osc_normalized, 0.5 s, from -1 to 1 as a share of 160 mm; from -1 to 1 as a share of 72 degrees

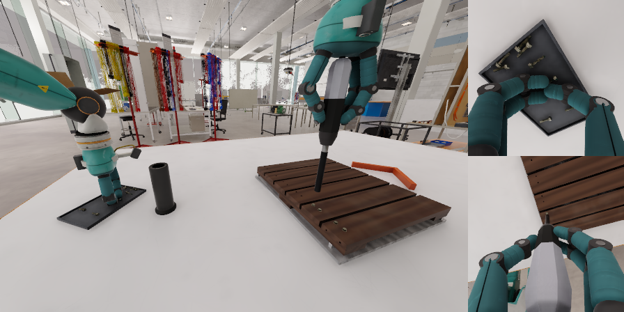R 455 -190 224, 1 0 -100, 0 -100 0, 19, tips 0 -18 144, 12 18 146, -12 18 146. L 555 274 2, 0 0 -100, -86 -51 0, 0, tips 0 6 129, 12 -5 130, -12 -5 130. Base. Head -4 20. Camera 196 -7 248, 94 -7 -34, -8 -100 0

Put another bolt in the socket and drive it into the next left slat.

[0.000, 0.000, 0.000, 0.000, 0.000, 0.000, 0.94, 0.000, 0.000, 0.000, 0.000, 0.000, 0.000, 0.000, 0.000, 0.000, -0.002, -0.003, 0.068, 0.000, 0.000, 0.000, 1.00, 0.000, -0.029, -0.026, 0.000, 0.028, -0.019, 0.000, 0.033, -0.021, 0.000, 0.000, 0.000, 0.000, 0.000]
